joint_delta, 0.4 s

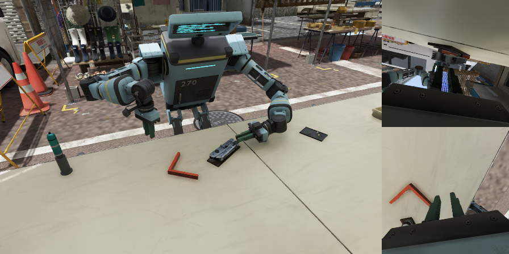R joints 103 68 -67 117 87 -99 108, 447 -347 893, 0 -1 -100, -87 -49 1, 24. L joints 79 37 -63 82 136 -56 93, 525 59 818, -9 -97 -23, 100 -9 -1, 14. Torso joints 356. Base. Camera 1265 -419 1413, -81 26 -52, 32 95 -3

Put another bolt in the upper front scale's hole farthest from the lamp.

R500500500501500500501500 L545562482551459498573500 B500500500
